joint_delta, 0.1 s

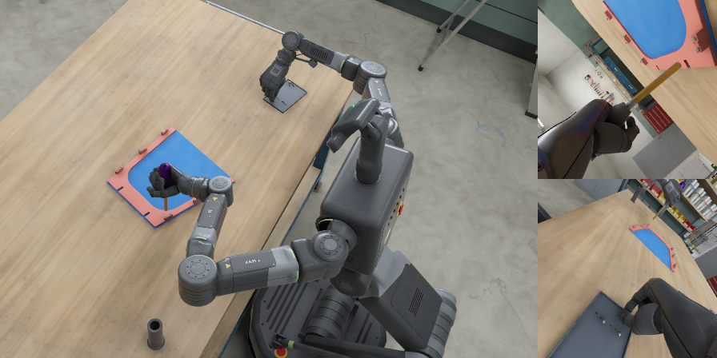R joints 67 65 -56 65 113 -86 -87, 495 -447 20, 0 1 -100, 16 99 1, 0, tips 14 43 124, 16 53 125, 7 45 63, -10 42 56, -22 42 51. L joints 100 46 -101 121 4 -84 4, 596 227 195, 69 72 -10, -70 69 17, 0, tips 36 -63 103, 20 -36 70, 5 -35 71, -9 -30 66, -21 -29 65. Torso joints 188. Base. Camera 1 1030 1631, 17 -57 -80, -89 -44 12

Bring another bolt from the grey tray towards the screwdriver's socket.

R498499500498500501498500t501511496i502488495m500500500r500501499l501500500 L501501502500504501500500t499498499i501491487m500491482r498487487l500490483 B500500500
